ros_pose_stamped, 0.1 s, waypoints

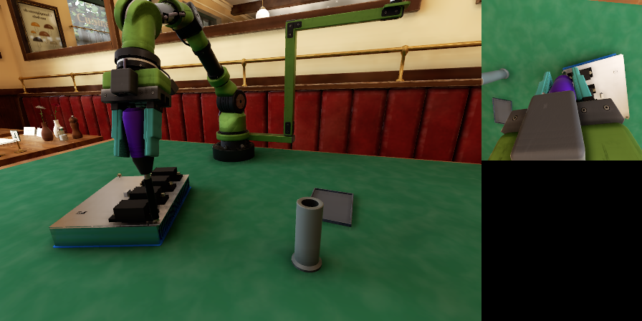R 563 104 186, 35 12 -93, 29 -96 -2, 41. Camera 831 410 283, -86 -40 -31, -40 91 -4
pose: {position: {x: 0.5626, y: 0.1037, z: 0.1864}, orientation: {x: -0.972, y: -0.142, z: -0.183, w: 0.037}}
gripper: {position: 0.0408}

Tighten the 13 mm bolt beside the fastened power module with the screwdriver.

pose: {position: {x: 0.5669, y: 0.1055, z: 0.1833}, orientation: {x: -0.972, y: -0.141, z: -0.189, w: 0.026}}
gripper: {position: 0.0012}
